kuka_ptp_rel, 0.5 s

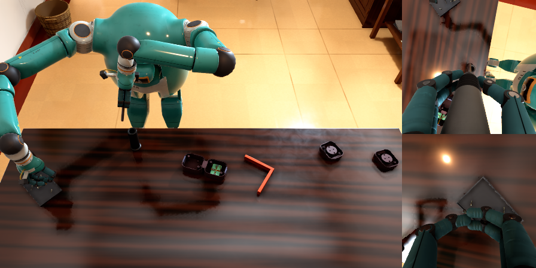R joints 90 71 -72 75 -80 76 -72, 585 -337 826, 2 15 -99, 8 -99 -15, 0, tips 0 -5 128, 12 4 130, -12 4 130. L joints 124 47 -63 106 -67 88 -82, 390 -31 1074, -2 -24 -97, -99 -12 5, 24, tips 0 22 145, 12 -18 145, -12 -20 147. Torso joints 415. Base. Camera 1257 242 1935, -64 1 -77, 0 100 1

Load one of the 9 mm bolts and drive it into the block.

R: PTP_REL {A1 -3.46, A2 3.24, A3 4.83, A4 7.83, A5 7.21, A6 -3.67, A7 -6.45}
L: PTP_REL {A1 -4.78, A2 4.55, A3 -0.69, A4 -1.64, A5 0.02, A6 -7.39, A7 14.04}
L: GRIP(9.3)
SET_torso({t1 3.0})
